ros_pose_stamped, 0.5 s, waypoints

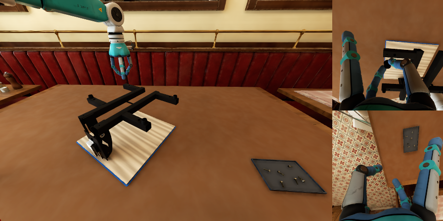R 351 -299 1071, 0 1 -100, 87 -50 0, 36, tips 0 -25 123, 95 0 110, 0 25 123, -93 0 112. L 544 479 975, 0 0 -100, 71 -71 0, 11, tips 0 11 123, 87 0 116, 0 -14 123, -81 0 119. Base. Head 28 34. Camera 155 41 1126, 73 39 -56, 47 -88 0
right_pose: {position: {x: 0.3512, y: -0.2991, z: 1.0714}, orientation: {x: -0.866, y: -0.500, z: 0.000, w: 0.003}}
right_gripper: {position: 0.0361}
right_thumb: {thumb_x: 0.0000, thumb_y: -0.0246, thumb_z: 0.1231}
right_index: {index_x: 0.0949, index_y: 0.0000, index_z: 0.1098}
right_middle: {middle_x: 0.0000, middle_y: 0.0249, middle_z: 0.1233}
right_ring: {ring_x: -0.0928, ring_y: 0.0000, ring_z: 0.1116}
left_pose: {position: {x: 0.5436, y: 0.4789, z: 0.9752}, orientation: {x: 0.924, y: 0.383, z: 0.000, w: 0.001}}
left_gripper: {position: 0.0113}
left_thumb: {thumb_x: 0.0000, thumb_y: 0.0110, thumb_z: 0.1234}
left_index: {index_x: 0.0869, index_y: 0.0000, index_z: 0.1162}
left_middle: {middle_x: 0.0000, middle_y: -0.0137, middle_z: 0.1229}
left_ring: {ring_x: -0.0814, ring_y: 0.0000, ring_z: 0.1187}
base: {forward: 0.0000, left: 0.0000, turn_left: 0.000}
head: {pan: 0.486, tilt: 0.594}

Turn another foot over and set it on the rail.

right_pose: {position: {x: 0.3512, y: -0.2992, z: 1.0715}, orientation: {x: -0.866, y: -0.500, z: -0.003, w: 0.003}}
right_gripper: {position: 0.0359}
right_thumb: {thumb_x: 0.0000, thumb_y: -0.0244, thumb_z: 0.1230}
right_index: {index_x: 0.0958, index_y: 0.0000, index_z: 0.1091}
right_middle: {middle_x: 0.0000, middle_y: 0.0250, middle_z: 0.1233}
right_ring: {ring_x: -0.0961, ring_y: 0.0000, ring_z: 0.1083}
left_pose: {position: {x: 0.5434, y: 0.4794, z: 0.9569}, orientation: {x: 0.924, y: 0.383, z: 0.000, w: 0.001}}
left_gripper: {position: 0.0000}
left_thumb: {thumb_x: 0.0000, thumb_y: 0.0054, thumb_z: 0.1209}
left_index: {index_x: 0.0877, index_y: 0.0000, index_z: 0.1156}
left_middle: {middle_x: 0.0000, middle_y: -0.0065, middle_z: 0.1199}
left_ring: {ring_x: -0.0811, ring_y: 0.0000, ring_z: 0.1189}
head: {pan: 0.474, tilt: 0.594}
